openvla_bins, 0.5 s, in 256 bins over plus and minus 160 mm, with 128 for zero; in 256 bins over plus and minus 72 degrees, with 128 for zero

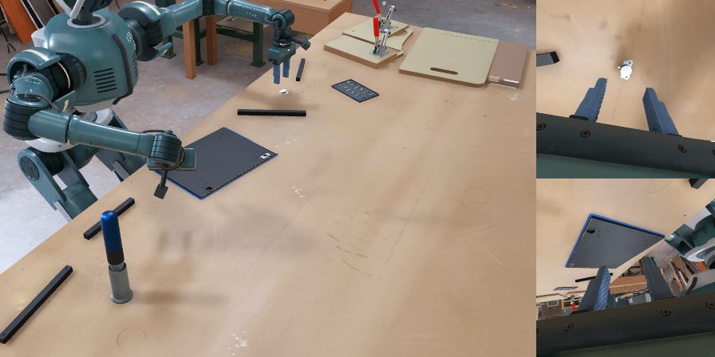R -228 -30 1520, -3 15 99, -100 -1 -3, 44. L 46 -355 2127, -1 82 58, -53 48 -70, 50. Base. Camera 991, 2 -82 -58

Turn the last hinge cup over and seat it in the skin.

128 128 128 128 128 128 101 129 127 131 127 126 127 115 128 128 128
